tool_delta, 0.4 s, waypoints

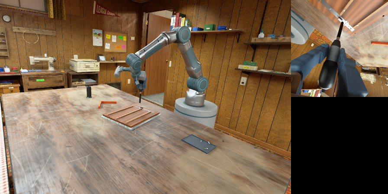R -29 265 1159, 15 75 64, -98 2 20, 30. Base. Camera 1213, 2 28 96, 100 -7 0

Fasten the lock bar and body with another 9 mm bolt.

R503522521503493505491
